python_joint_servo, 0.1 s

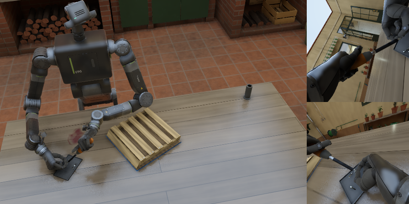R joints 1 26 -7 93 77 -46 6, 445 -172 28, 2 82 -58, 100 -2 0, 0, tips 18 41 106, 19 53 108, 7 45 63, -11 43 56, -22 42 51. L joints 28 17 -67 103 -44 -50 37, 493 -43 130, 83 9 -55, -45 70 -56, 0, tips 66 -96 78, 22 -30 71, 6 -28 61, -11 -27 54, -28 -39 69. Torso joints 325. Base. Camera 1534 163 1415, -72 10 -68, 18 98 -4
right.servo_j([0.021, 0.456, -0.114, 1.616, 1.348, -0.806, 0.098])
right.gripper.move(0.000)
right.move_thumb(0.018, 0.041, 0.106)
right.move_index(0.019, 0.053, 0.108)
right.move_middle(0.007, 0.045, 0.063)
right.move_ring(-0.011, 0.043, 0.056)
right.move_little(-0.022, 0.042, 0.051)
left.servo_j([0.494, 0.296, -1.163, 1.795, -0.768, -0.867, 0.638])
left.gripper.move(0.000)
left.move_thumb(0.066, -0.096, 0.078)
left.move_index(0.022, -0.030, 0.071)
left.move_middle(0.006, -0.028, 0.061)
left.move_ring(-0.011, -0.027, 0.054)
left.move_little(-0.028, -0.039, 0.069)
torso.move(0.325)
base.move(0.000, 0.000, 0.000)

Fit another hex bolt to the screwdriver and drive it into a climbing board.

right.move_thumb(0.018, 0.047, 0.103)
right.move_index(0.020, 0.049, 0.106)
right.move_little(-0.021, 0.042, 0.052)
left.servo_j([0.493, 0.291, -1.163, 1.792, -0.767, -0.867, 0.639])
left.move_thumb(0.064, -0.095, 0.080)
left.move_index(0.022, -0.029, 0.067)
left.move_middle(0.006, -0.031, 0.059)
left.move_ring(-0.011, -0.028, 0.051)
left.move_little(-0.028, -0.040, 0.067)
